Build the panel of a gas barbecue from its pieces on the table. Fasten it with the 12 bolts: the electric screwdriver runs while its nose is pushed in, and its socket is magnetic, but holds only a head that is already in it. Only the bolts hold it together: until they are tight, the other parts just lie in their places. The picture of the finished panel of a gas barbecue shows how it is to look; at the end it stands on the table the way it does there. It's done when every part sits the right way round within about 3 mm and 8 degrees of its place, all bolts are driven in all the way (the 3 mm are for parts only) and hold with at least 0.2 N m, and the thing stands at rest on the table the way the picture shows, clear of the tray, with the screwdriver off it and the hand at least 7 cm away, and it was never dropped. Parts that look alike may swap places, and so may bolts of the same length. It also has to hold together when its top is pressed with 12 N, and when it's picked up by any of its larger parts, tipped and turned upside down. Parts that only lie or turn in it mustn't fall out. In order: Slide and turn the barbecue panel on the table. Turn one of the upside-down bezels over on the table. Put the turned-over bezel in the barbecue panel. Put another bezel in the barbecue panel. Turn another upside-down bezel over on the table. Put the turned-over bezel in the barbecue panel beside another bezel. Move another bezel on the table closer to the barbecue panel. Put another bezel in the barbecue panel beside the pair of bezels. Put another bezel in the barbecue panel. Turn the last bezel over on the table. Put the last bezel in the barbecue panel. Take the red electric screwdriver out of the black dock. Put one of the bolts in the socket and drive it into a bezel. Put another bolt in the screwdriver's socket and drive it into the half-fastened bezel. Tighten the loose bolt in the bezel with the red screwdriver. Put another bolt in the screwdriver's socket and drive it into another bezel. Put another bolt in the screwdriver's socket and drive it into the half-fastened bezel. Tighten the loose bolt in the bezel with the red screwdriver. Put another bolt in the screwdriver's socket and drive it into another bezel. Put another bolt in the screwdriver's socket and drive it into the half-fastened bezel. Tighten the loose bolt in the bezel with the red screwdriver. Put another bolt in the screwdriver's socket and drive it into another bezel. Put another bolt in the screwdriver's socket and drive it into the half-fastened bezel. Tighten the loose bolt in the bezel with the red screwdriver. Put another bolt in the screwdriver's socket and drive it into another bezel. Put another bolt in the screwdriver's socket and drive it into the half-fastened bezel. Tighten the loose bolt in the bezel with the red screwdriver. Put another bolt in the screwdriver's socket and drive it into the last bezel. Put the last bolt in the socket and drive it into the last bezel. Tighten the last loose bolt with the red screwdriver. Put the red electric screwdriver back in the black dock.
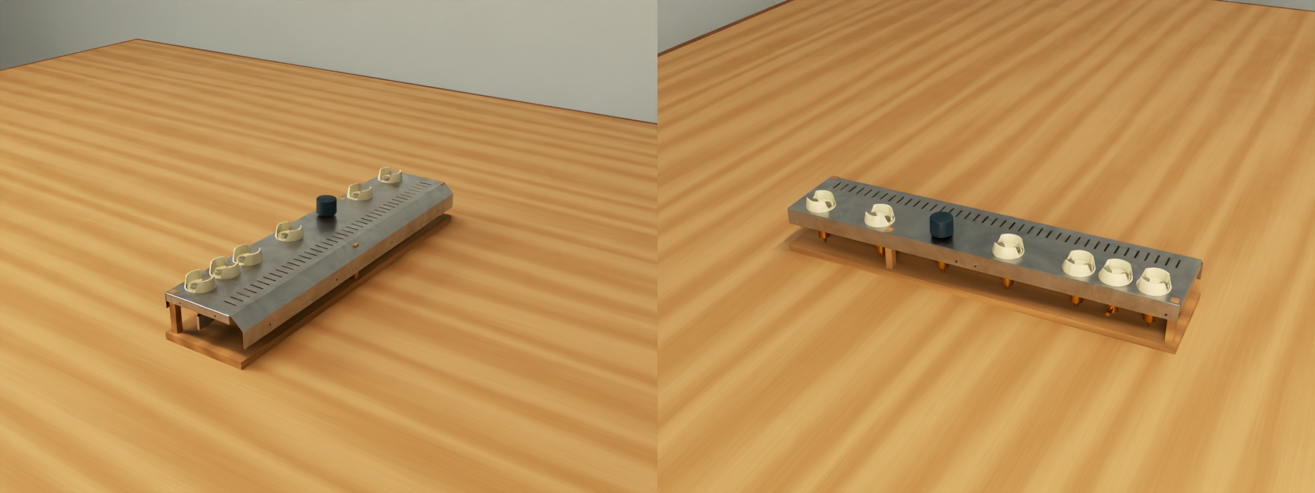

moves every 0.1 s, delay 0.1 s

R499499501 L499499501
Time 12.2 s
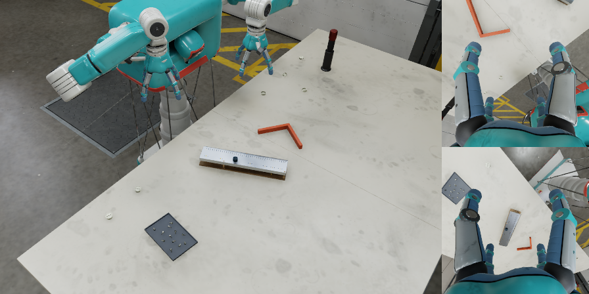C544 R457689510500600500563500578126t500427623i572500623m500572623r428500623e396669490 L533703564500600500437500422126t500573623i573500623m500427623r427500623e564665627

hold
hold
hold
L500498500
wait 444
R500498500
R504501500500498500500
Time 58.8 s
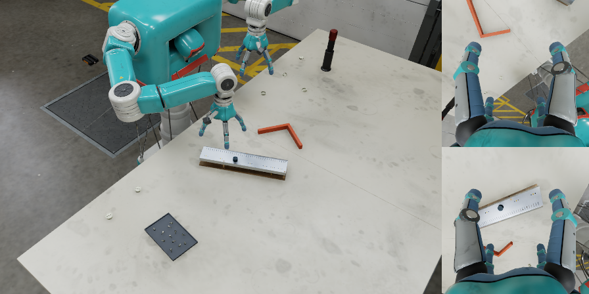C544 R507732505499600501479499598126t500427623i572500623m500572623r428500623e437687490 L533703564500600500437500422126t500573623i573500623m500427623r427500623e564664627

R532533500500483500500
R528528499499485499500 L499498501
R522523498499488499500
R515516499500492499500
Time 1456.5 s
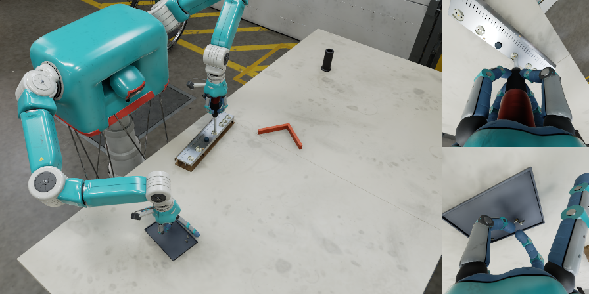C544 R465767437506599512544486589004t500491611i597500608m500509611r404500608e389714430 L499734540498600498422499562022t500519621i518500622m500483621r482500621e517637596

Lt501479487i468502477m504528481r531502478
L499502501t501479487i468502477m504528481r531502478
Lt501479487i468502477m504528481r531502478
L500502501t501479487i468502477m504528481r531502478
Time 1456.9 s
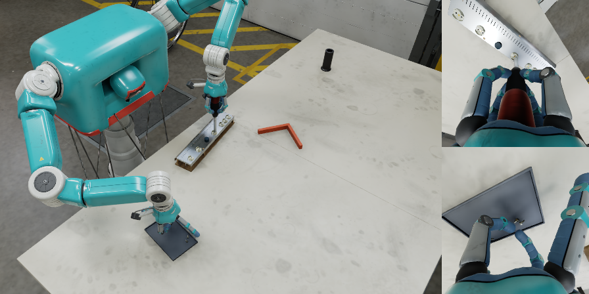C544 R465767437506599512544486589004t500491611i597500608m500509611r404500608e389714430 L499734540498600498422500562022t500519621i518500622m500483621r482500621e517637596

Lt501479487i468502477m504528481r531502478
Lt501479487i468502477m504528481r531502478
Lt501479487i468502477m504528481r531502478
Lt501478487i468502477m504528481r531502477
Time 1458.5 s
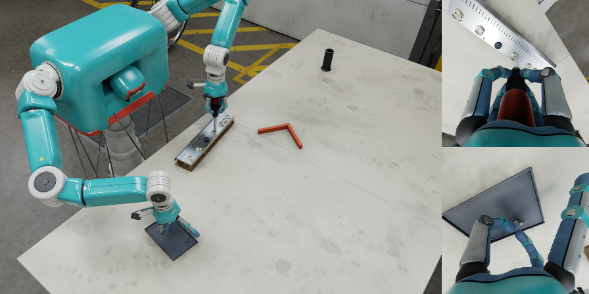C544 R465767437506599512544486589004t500491611i597500608m500509611r404500608e389714430 L499734540498600498422500562022t500519621i518500622m500483621r482500621e517637596

Lt501478487i468502477m504528481r531502477
Lt501478487i468502477m504528481r531502477
Lt501478487i468502477m504528481r531502478
Lt501478487i468502477m504528481r531502478
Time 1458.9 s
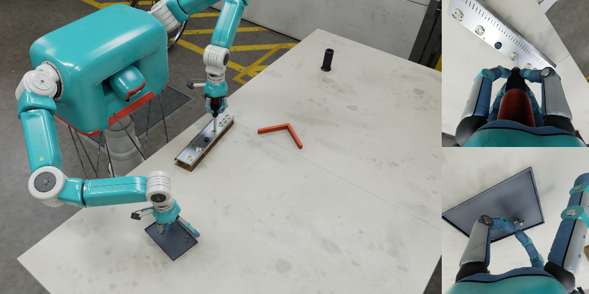C544 R465767437506599512544486589004t500491611i597500608m500509611r404500608e389714430 L499734540498600498422500562022t500519621i518500622m500483621r482500621e517637596

Lt501478487i468502477m504528481r531502478
Lt501478487i468502477m504528481r531502477
Lt501478487i468502477m504528481r531502477
Lt501478487i468502477m504528481r531502478
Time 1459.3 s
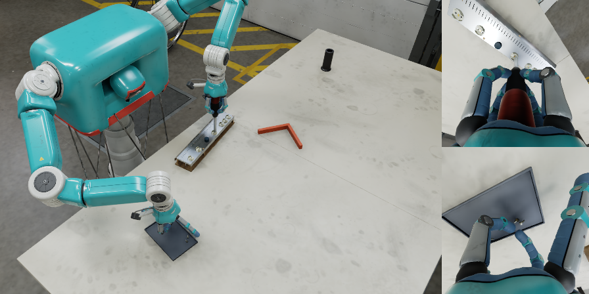C544 R465767437506599512544486589004t500491611i597500608m500509611r404500608e389714430 L499734540498600498422500562022t500519621i518500622m500483621r482500621e517637596

Lt501478487i468502477m504528481r531502478
Lt501478487i468502477m504528481r531502478
Lt501478487i468502477m504528481r531502477
Lt501478487i468502477m504528481r531502477
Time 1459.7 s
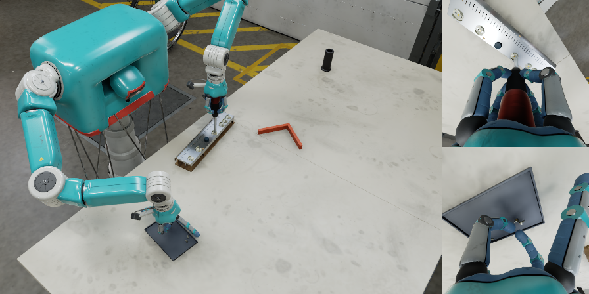C544 R465767437506599512544486589004t500491611i597500608m500509611r404500608e389714430 L499734540498600498422500562022t500519621i518500622m500483621r482500621e517637596

Lt501478487i468502477m504528481r531502478
Lt501478487i468502477m504528481r531502478
Lt501478487i468502477m504528481r531502478
Lt501478487i468502477m504528481r531502478
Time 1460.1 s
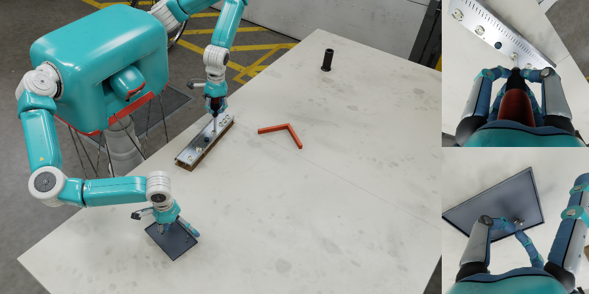C544 R465767437506599512544486589004t500491611i597500608m500509611r404500608e389714430 L499734540498600498422500562022t500519621i518500622m500483621r482500621e517637596

Lt501478487i468502477m504528481r531502478
Lt501478487i468502477m504528481r531502478
Lt501478487i468502477m504528481r531502478
Lt501478487i468502477m504528481r531502478
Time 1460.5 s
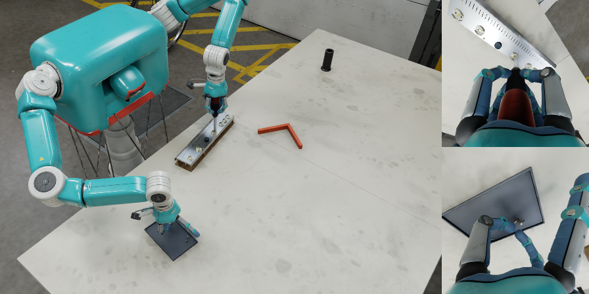C544 R465767437506599512544486589004t500491611i597500608m500509611r404500608e389714430 L499734540498600498422500562022t500519621i518500622m500483621r482500621e517637596

Lt501478487i468502477m504528481r531502478
Lt501478487i468502477m504528481r531502478
Lt501478487i468502477m504528481r531502478
Lt501478487i468502477m504528481r531502478
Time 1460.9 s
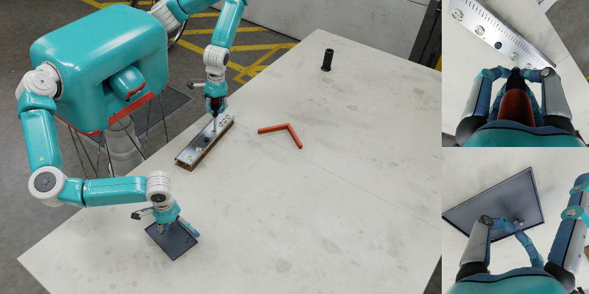C544 R465767437506599512544486589004t500491611i597500608m500509611r404500608e389714430 L499734540498600498422500562022t500519621i518500622m500483621r482500621e517637596

Lt501478487i468502477m504528481r531502478
Lt501478487i468502477m504528481r531502478
Lt501478486i468502476m504528481r531502477
Lt501478486i468502476m504528481r531502477
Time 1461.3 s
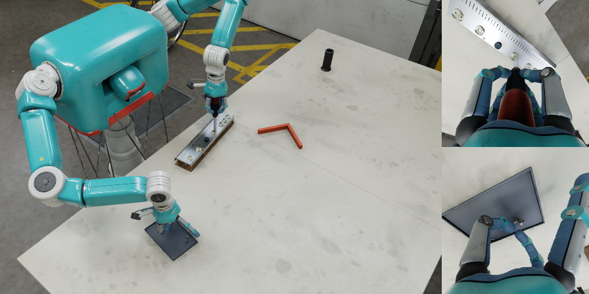C544 R465767437506599512544486589004t500491611i597500608m500509611r404500608e389714430 L499734540498600498422500562022t500519621i518500622m500483621r482500621e517637596

Lt501478487i468502477m504528481r531502478
Lt501478487i468502477m504528481r531502478
Lt501478487i468502477m504528481r531502478
Lt501478486i468502476m504528481r531502477
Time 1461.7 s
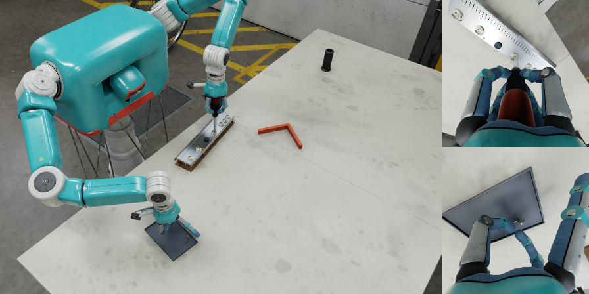C544 R465767437506599512544486589004t500491611i597500608m500509611r404500608e389714430 L499734540498600498422500562022t500519621i518500622m500483621r482500621e517637596

Lt501478486i468502476m504528481r531502477
Lt501478487i468502477m504528481r531502478
Lt501478487i468502477m504528481r531502478
Lt501478487i468502477m504528481r531502478
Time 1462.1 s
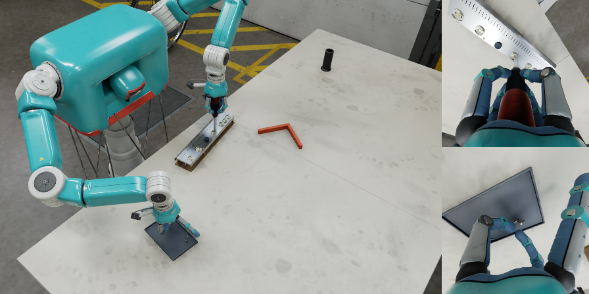C544 R465767437506599512544486589004t500491611i597500608m500509611r404500608e389714430 L499734540498600498422500562022t500519621i518500622m500483621r482500621e517637596

Lt501478486i468502476m504528481r531502477
Lt501478486i468502476m504528481r531502477
Lt501478487i468502477m504528481r531502478
Lt501478487i468502477m504528481r531502478
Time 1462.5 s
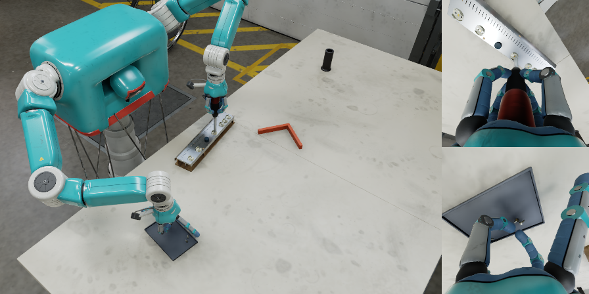C544 R465767437506599512544486589004t500491611i597500608m500509611r404500608e389714430 L499734540498600498422500562022t500519621i518500622m500483621r482500621e517637596

L499500500t501478486i468502476m504528481r531502477
L498499498502500499500t501478486i468502476m504528481r531502477
L496498495505500497500t501478487i468502477m504528481r531502478
L494499491508500495500t501478487i468502477m504528481r531502477
